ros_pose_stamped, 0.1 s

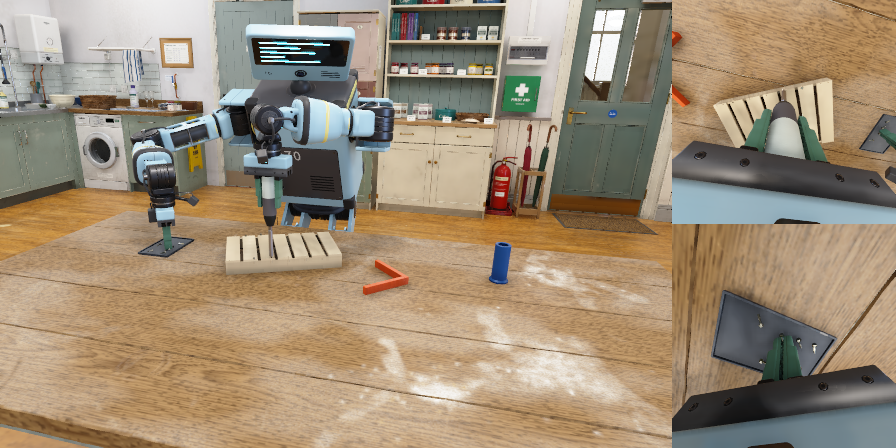R 528 -285 15, 0 0 -100, 80 60 0, 2. L 596 69 192, -1 0 -100, 1 -100 0, 35. Base. Camera 1623 489 491, -93 -22 -31, -24 97 2
right_pose: {position: {x: 0.5281, y: -0.2852, z: 0.0150}, orientation: {x: -0.447, y: -0.895, z: 0.001, w: 0.002}}
right_gripper: {position: 0.0018}
left_pose: {position: {x: 0.5965, y: 0.0694, z: 0.1919}, orientation: {x: -1.000, y: -0.003, z: 0.004, w: 0.001}}
left_gripper: {position: 0.0353}
base: {forward: 0.0000, left: 0.0000, turn_left: 0.000}

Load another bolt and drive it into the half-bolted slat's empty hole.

right_pose: {position: {x: 0.5281, y: -0.2855, z: 0.0143}, orientation: {x: -0.447, y: -0.895, z: 0.001, w: 0.003}}
right_gripper: {position: 0.0004}
left_pose: {position: {x: 0.5974, y: 0.0686, z: 0.1909}, orientation: {x: -1.000, y: -0.003, z: 0.003, w: -0.003}}
left_gripper: {position: 0.0254}
base: {forward: 0.0001, left: 0.0001, turn_left: 0.000}
